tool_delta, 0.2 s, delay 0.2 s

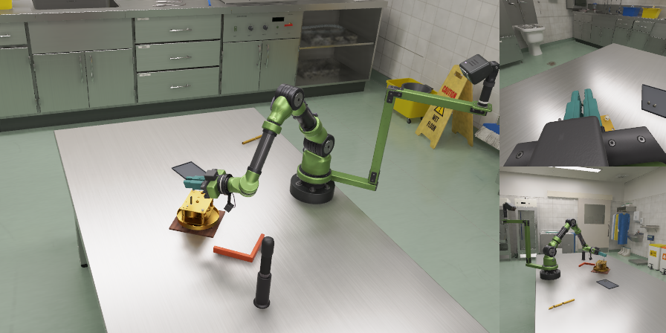R -140 927 1495, -89 24 39, 34 -21 91, 8. Camera 1079, 3 50 87, 100 -7 0

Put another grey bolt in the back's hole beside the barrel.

R489443488483502528497
